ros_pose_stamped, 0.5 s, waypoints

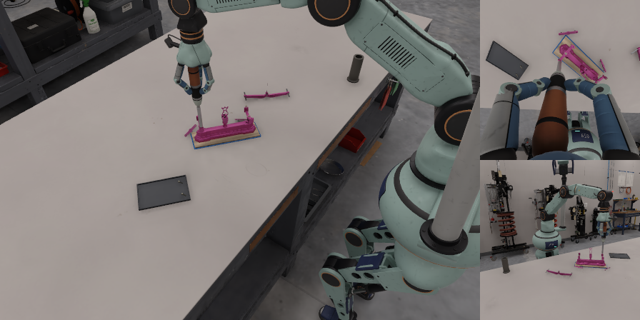R 604 174 228, -2 2 -100, -47 -88 0, 22, tips 0 -25 145, 15 7 144, -14 6 144. Base. Camera -13 787 836, 42 -55 -73, -80 -60 -1
pose: {position: {x: 0.6038, y: 0.1736, z: 0.2276}, orientation: {x: -0.970, y: 0.244, z: 0.013, w: 0.005}}
gripper: {position: 0.0220}
thumb: {thumb_x: 0.0000, thumb_y: -0.0250, thumb_z: 0.1450}
index: {index_x: 0.0147, index_y: 0.0070, index_z: 0.1437}
middle: {middle_x: -0.0144, middle_y: 0.0064, middle_z: 0.1437}
base: {forward: 0.0000, left: 0.0000, turn_left: 0.000}

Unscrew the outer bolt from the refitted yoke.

pose: {position: {x: 0.6069, y: 0.1738, z: 0.2276}, orientation: {x: -0.981, y: -0.192, z: 0.011, w: 0.001}}
gripper: {position: 0.0073}
thumb: {thumb_x: -0.0010, thumb_y: 0.0049, thumb_z: 0.1280}
index: {index_x: -0.0052, index_y: -0.0092, index_z: 0.1287}
middle: {middle_x: 0.0087, middle_y: -0.0174, middle_z: 0.1216}
base: {forward: 0.0000, left: 0.0005, turn_left: 0.000}
